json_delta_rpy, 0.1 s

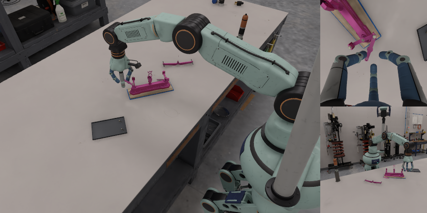R 663 65 86, 0 0 -100, 20 98 0, 33, tips 0 -26 147, 20 12 147, -20 12 146. Base. Camera -14 649 836, 42 -54 -73, -79 -61 -1

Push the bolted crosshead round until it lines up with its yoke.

{"arm": {"position": {"x": 0.7, "y": -1.3, "z": 0.0}, "rotation": {"roll": 0.1, "pitch": 0.2, "yaw": -1.1}, "grip": 0.11, "thumb": {"thumb_x": 0.0, "thumb_y": 1.6, "thumb_z": -1.0}}}
